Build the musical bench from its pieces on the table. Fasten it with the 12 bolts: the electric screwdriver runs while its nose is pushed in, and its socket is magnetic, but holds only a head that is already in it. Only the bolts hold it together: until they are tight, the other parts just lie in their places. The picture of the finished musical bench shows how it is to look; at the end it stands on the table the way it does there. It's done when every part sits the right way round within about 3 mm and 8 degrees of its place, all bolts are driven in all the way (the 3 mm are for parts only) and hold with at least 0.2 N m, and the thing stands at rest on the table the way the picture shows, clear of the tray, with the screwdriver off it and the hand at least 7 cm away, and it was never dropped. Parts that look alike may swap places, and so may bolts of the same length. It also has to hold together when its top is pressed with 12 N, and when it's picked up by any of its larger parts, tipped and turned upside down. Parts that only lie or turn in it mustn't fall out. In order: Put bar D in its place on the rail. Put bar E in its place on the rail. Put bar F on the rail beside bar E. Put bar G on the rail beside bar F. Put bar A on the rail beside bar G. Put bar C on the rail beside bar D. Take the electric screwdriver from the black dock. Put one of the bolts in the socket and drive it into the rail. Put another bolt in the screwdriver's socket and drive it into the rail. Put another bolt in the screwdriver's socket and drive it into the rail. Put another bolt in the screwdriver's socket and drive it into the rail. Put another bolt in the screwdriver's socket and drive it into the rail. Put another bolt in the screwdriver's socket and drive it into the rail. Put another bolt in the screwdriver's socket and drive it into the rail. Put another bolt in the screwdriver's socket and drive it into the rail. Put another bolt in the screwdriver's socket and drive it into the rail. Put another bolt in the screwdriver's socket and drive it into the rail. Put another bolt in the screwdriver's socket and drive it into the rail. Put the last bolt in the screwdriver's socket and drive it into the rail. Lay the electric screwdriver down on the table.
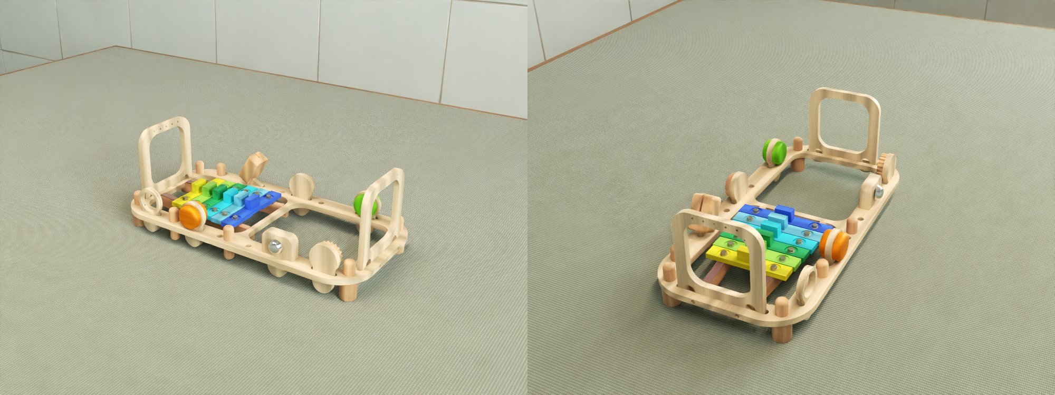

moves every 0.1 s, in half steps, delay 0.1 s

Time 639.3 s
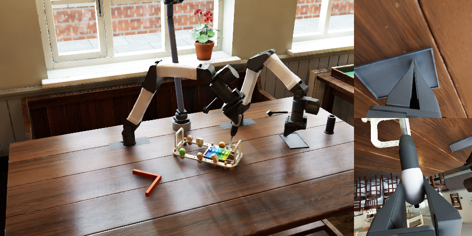C526 R568682628569569480532495594034 L634730676494599509538494592000

L513502494
L513498494
L509490493
L502480493499500498510
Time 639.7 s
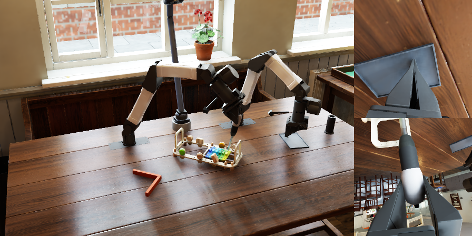C526 R568682628569569480532495594034 L636730675494599509538494592000

L499478496
L495480497
L497484497
hold
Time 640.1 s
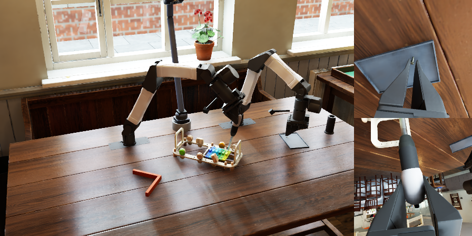C526 R568682628569569480532495594034 L635727675494599509538494592010

hold
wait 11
R510458491
R512460490
R512464490
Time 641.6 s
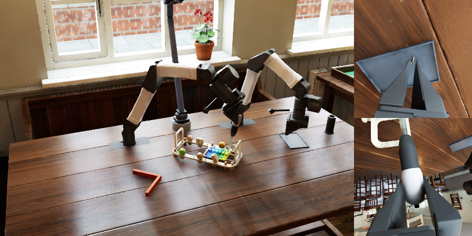C526 R568682627569569480532495594034 L635727675494599509538494592010

R512466492
R512470492
hold
R512464492
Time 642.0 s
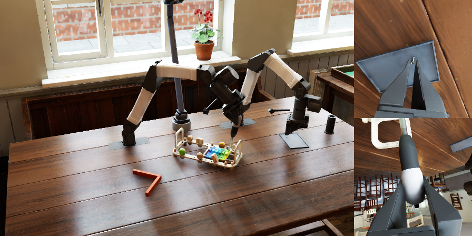C526 R568684627569569480532495594034 L635727675494599509538494592010

R512462492
R512462492
hold
R510464493
hold
